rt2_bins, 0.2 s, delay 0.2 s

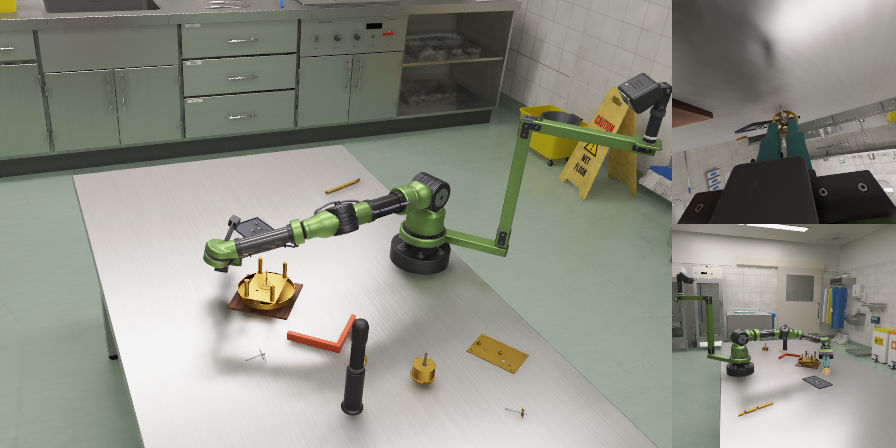R 285 -461 39, -78 -30 -55, 30 -95 9, 11. Camera 1715 333 1079, -82 -28 -50, -36 93 7

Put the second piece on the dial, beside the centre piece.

0 121 125 123 128 128 128 225
